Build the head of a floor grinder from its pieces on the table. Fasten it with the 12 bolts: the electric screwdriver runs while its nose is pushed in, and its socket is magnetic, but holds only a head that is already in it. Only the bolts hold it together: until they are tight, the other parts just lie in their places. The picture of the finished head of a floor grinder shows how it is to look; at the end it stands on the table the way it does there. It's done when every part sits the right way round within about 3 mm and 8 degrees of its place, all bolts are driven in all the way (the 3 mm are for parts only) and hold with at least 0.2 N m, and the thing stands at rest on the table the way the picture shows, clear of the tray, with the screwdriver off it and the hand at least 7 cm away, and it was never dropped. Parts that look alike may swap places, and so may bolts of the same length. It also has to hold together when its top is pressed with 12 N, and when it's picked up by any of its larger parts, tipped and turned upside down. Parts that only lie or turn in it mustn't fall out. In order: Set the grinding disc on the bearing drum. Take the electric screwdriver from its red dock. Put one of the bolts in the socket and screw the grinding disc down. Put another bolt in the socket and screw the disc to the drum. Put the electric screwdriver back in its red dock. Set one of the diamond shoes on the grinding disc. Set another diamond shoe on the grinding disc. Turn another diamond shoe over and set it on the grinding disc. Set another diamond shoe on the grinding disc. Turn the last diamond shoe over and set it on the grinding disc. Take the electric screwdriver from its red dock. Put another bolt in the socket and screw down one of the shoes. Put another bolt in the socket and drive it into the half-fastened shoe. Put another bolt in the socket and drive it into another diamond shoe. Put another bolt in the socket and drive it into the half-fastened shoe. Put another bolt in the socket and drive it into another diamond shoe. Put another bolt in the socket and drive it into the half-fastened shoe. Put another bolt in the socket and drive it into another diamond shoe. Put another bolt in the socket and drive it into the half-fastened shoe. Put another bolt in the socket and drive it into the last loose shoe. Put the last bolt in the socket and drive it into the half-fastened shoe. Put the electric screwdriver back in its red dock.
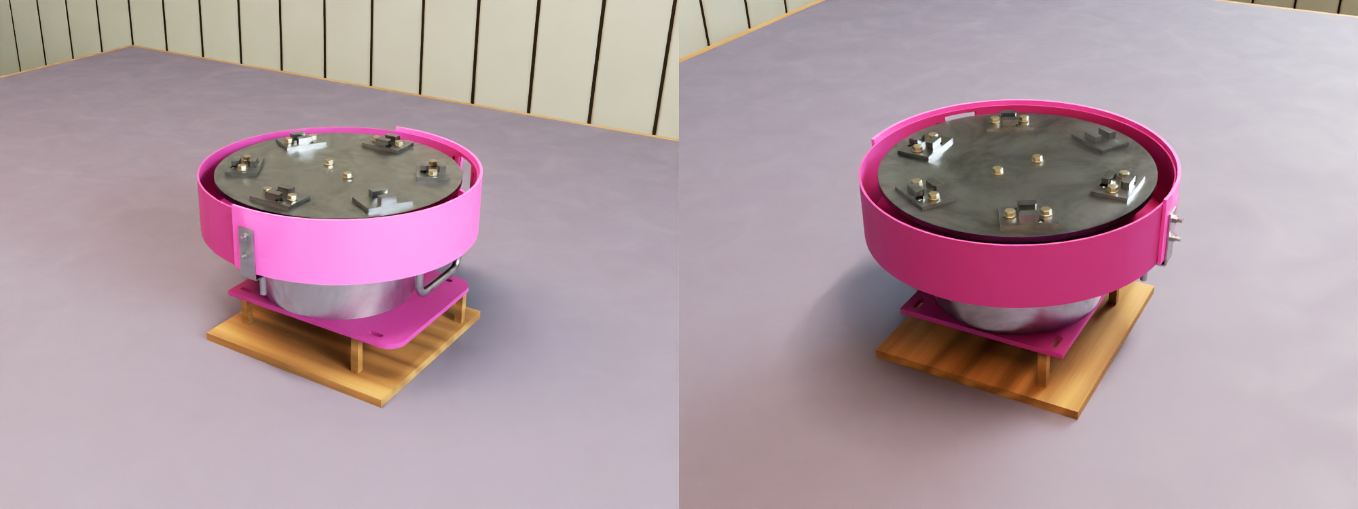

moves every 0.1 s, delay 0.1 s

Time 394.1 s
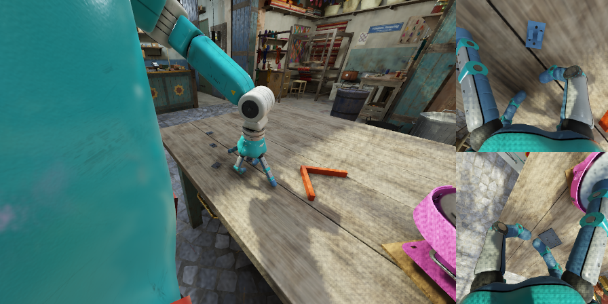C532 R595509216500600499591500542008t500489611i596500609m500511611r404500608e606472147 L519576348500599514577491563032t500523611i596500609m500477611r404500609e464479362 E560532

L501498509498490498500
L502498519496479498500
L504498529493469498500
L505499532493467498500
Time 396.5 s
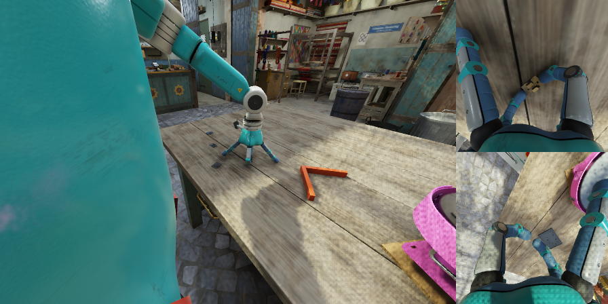C532 R595509216500600499591500542008t500489611i596500609m500511611r404500608e606472147 L522579365500600500524500597032t500523611i596500609m500478611r404500609e463482362 E560532

L500499499
hold
hold
hold
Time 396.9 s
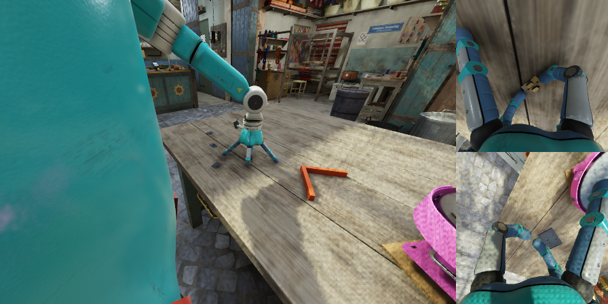C532 R595509216500600499591500542008t500489611i596500609m500511611r404500608e606472147 L522579365500600501524499597033t500523611i596500609m500477611r404500609e463482362 E560532

hold
hold
L499500499t500495500m500504500
hold
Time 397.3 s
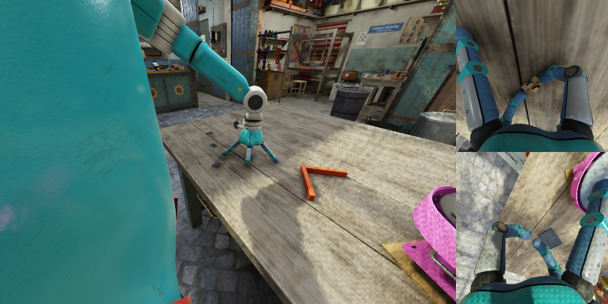C532 R595509216500600499591500542008t500489611i596500609m500511611r404500608e606472147 L522579365500600501524499597033t500523611i596500609m500477611r404500609e463482362 E560532

Lm500504500
Lt500502500m500504500
Lt500500499m500502499r500500499
Lt500498499i498500502m500504498r502500502
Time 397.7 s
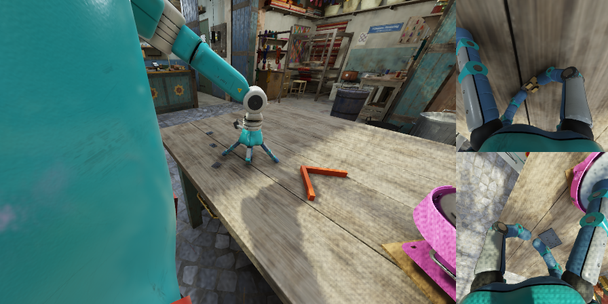C532 R595509216500600499591500542008t500489611i596500609m500511611r404500608e606472147 L522579365500600501524499597027t500519611i596500609m500480611r404500609e463482362 E560532

Li495500504r504500504
L499496500t500497499i494500505r504500504
L499493500i495500504r505500504
L500488500i495500504m500504498
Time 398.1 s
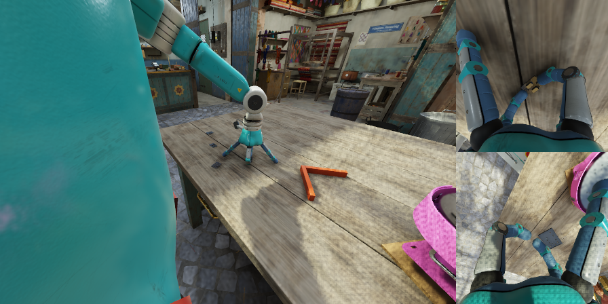C532 R595509216500600499591500542008t500489611i596500609m500511611r404500608e606472147 L522579365500600500524500597026t500520611i592500612m500480610r407500612e463482362 E560532

L500485500i496500503
L499489500r501500501
L499495500i499500501
Li499500500
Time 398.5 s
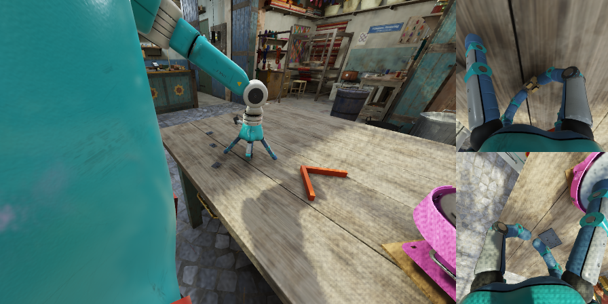C532 R595509216500600499591500542008t500489611i596500609m500511611r404500608e606472147 L522574365500600501524499597026t500519611i588500616m500480610r412500615e461480362 E560532

hold
hold
Li497500502
Li495500503
hold
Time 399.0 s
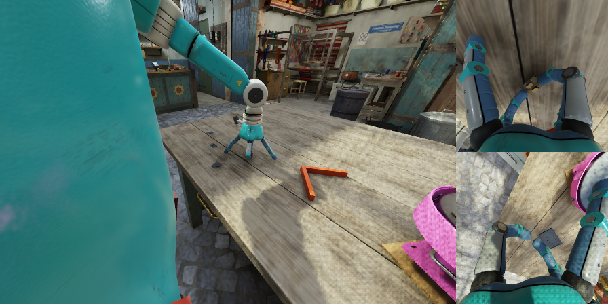C532 R595509216500600499591500542008t500489611i596500609m500511611r404500608e606472147 L522574365500600500524500597026t500519611i586500616m500480610r412500616e461480362 E560532

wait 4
Lt500497498
hold
hold
hold
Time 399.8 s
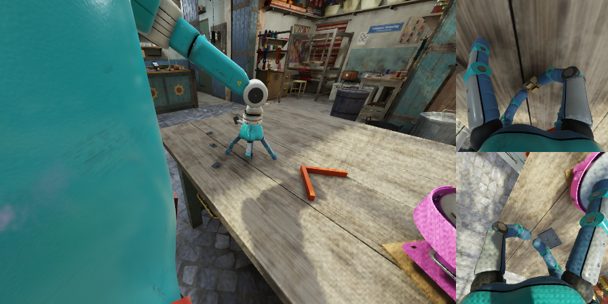C532 R595509216500600499591500542008t500489611i596500609m500511611r404500608e606472147 L522574365500600500524500597026t500519611i581500619m500480610r412500616e461480362 E560532

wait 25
E489500
E465501
E438501
E422502
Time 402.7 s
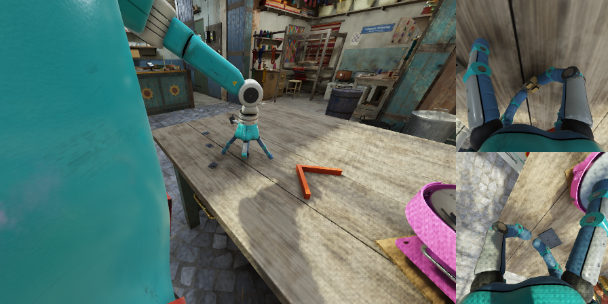C532 R595509220500600499589500546008t500489611i596500609m500511611r404500608e609472152 L515574366500600500519500598026t500519611i581500619m500480610r412500616e455480360 E557532

E428502
E453501
hold
hold
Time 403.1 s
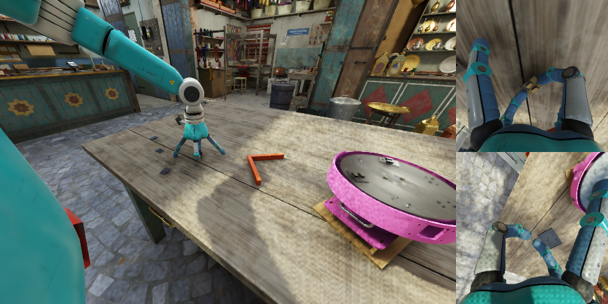C532 R593509248500600499571500570008t500489611i596500609m500511611r404500608e627471187 L474574364500600500489500599026t500519611i581500619m500480610r412500616e418480340 E540532

hold
hold
hold
hold
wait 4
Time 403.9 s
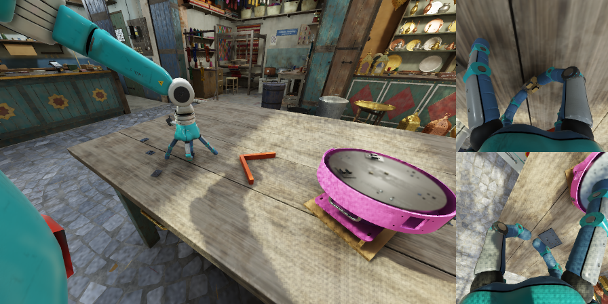C532 R592509251500600499569500572008t500489611i596500609m500511611r404500608e628471191 L470574363500600500486500599026t500519611i581500619m500480610r412500616e415480338 E538532

hold
hold
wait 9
L500495499
L501488500
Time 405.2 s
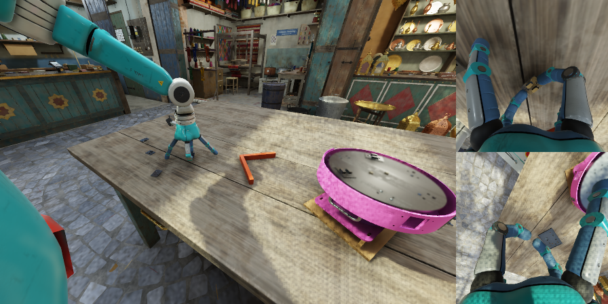C532 R592509251500600499569500572008t500489611i596500609m500511611r404500608e628471191 L470574363500600500486500599026t500519611i581500619m500480610r412500616e415480338 E538532

L501477501
L499465501
L498455499
L499449497
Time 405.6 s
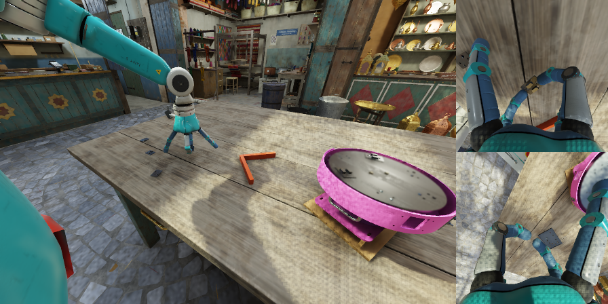C532 R592509251500600499569501572008t500489611i596500609m500511611r404500608e628471191 L470565363500600501486499599026t500519611i581500619m500480610r412500616e413475337 E538532

L504451495500501500500
L512458492500504500500
L523470488500508500500
L534482484501512500500
